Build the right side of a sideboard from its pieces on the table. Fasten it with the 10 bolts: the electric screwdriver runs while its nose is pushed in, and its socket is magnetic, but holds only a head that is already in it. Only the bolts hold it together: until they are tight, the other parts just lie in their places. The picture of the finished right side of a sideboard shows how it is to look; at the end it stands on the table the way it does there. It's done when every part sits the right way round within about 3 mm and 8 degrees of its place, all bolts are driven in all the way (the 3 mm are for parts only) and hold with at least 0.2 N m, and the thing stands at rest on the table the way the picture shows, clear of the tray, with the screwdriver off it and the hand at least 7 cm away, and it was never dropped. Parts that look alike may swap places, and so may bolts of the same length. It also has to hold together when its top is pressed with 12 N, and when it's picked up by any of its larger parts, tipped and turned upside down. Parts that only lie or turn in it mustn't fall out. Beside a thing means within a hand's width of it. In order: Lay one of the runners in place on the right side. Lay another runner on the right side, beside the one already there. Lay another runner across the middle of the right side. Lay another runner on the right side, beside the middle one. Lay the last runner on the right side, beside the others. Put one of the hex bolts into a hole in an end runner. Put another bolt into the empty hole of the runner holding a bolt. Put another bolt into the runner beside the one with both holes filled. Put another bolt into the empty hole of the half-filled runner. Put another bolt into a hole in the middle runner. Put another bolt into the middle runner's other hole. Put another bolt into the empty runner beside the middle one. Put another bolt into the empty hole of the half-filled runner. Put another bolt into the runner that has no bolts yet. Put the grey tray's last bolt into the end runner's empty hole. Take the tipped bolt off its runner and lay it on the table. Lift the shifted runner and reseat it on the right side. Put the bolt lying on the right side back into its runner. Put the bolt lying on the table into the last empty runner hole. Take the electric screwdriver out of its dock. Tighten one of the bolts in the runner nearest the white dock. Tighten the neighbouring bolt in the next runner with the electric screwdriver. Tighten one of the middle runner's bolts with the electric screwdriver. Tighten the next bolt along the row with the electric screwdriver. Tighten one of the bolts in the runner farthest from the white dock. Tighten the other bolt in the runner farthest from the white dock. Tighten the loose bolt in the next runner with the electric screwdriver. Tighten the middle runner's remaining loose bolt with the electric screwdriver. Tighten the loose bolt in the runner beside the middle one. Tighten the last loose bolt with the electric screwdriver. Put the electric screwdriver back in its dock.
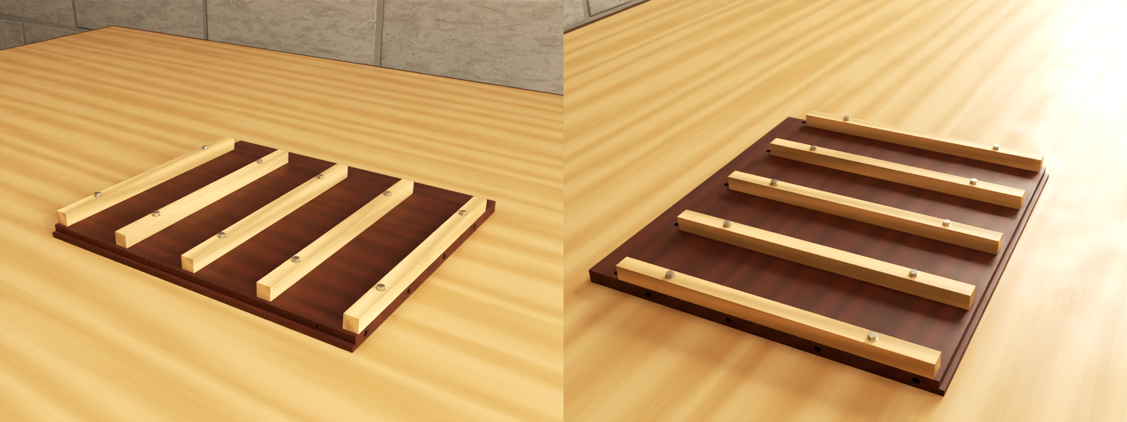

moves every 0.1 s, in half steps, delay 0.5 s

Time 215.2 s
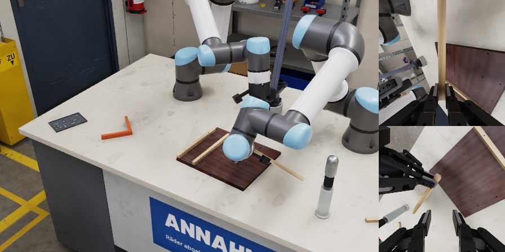C532 R559709578506597475479526594042 L546722564520553582455580460012

L485502502516470484500
L485502502516470484500
L485502502514470485500
L483502503516472484500
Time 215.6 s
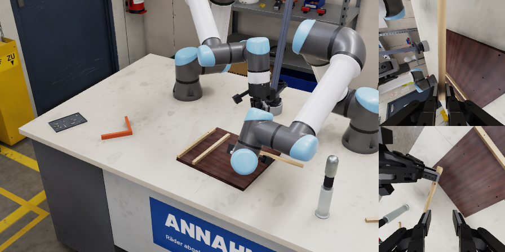C532 R559709578506597475479526594042 L542723565506542590474588460012

L485500502512476486500
L488500500510482489500
L493500500506490494500
hold
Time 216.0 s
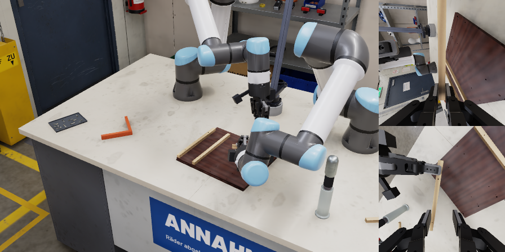C532 R559709578506597475479526594042 L539723566490532594494594467012

L500500500500498500500
hold
hold
hold
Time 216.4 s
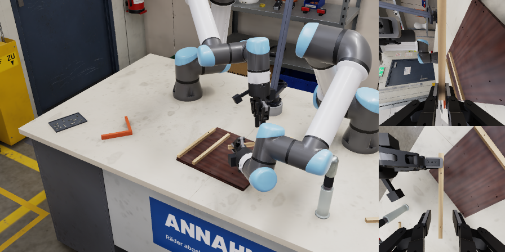C532 R559709578506597475479526594042 L536724566479526594506597475012

hold
hold
hold
hold
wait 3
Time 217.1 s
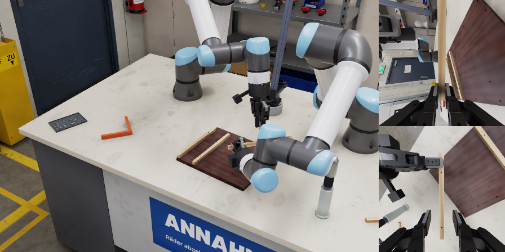C532 R559709578506597475479526594042 L536724566479526594506597475012

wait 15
R499506498
R500516496
R501532490
R503544486
R502548487
R501538490
R500526493
R501516497
R501508497
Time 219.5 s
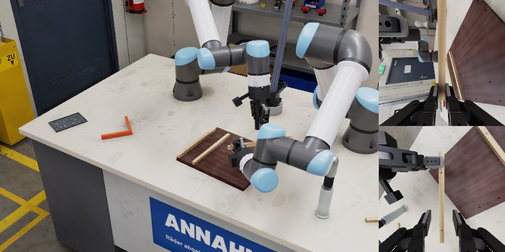C532 R559714576506597475479526594042 L536724566479526594506597475012

hold
hold
R500500500500498500460
R500500500500498500460
